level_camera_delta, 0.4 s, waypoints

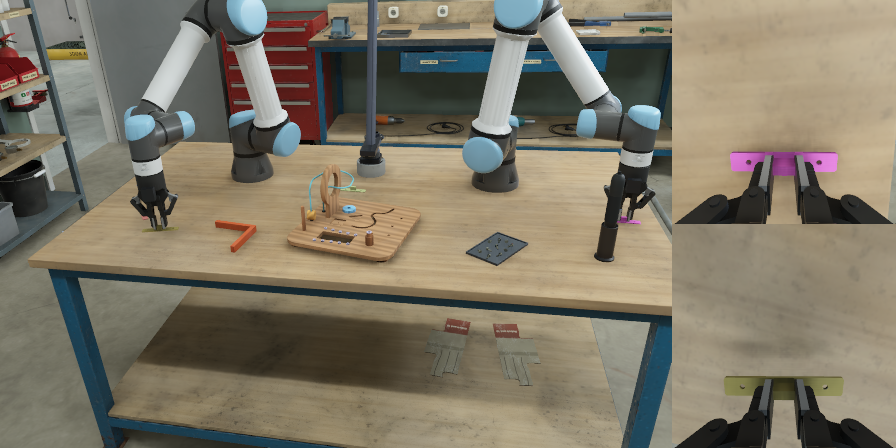R -538 728 1494, -1 100 0, 100 1 5, 17. L 771 766 1489, -1 100 1, 96 1 -29, 17. Camera 796, -2 46 89, 100 5 0

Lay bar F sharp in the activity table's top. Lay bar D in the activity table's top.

R652486452500468500493 L500500500500500500494
